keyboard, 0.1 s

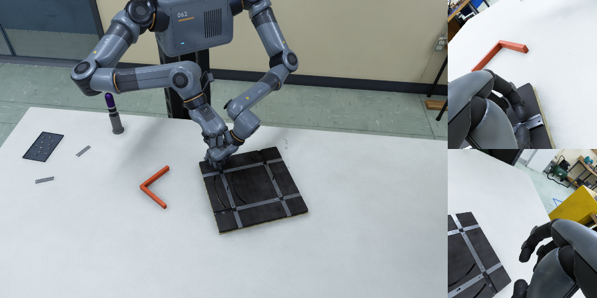R -27 812 789, 0 100 0, 68 0 -73, 12, tips 17 26 108, 26 66 109, 6 44 75, -13 40 66. L -25 1064 932, -2 100 8, 91 -2 41, 1, tips 17 -32 107, 25 -55 110, 6 -44 69, -13 -41 61. Base. Camera 1087, 0 73 69, 100 0 0

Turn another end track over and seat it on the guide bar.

L> f1 x1 thumb 1 -1 1
